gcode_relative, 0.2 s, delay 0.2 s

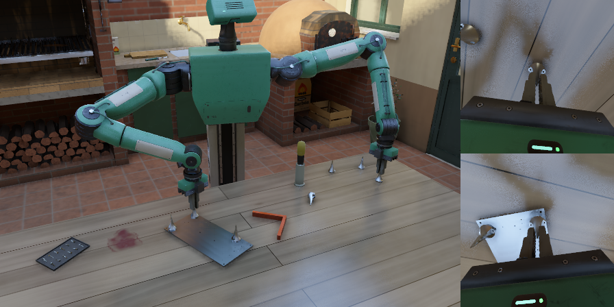R 406 -188 819, -2 -2 -100, -62 79 -1, 7. L 246 643 811, 0 0 -100, 88 48 0, 7. Base. Camera 1727 -216 1637, -90 12 -42, 14 99 -2

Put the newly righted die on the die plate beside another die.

T1 G91 G1 X0.4 Y0.1 Z-0.3 A0.0 B0.0 C0.0 S24.0
T2 G91 G1 X0.2 Y0.1 Z6.4 A0.0 B0.0 C0.0 S0.0
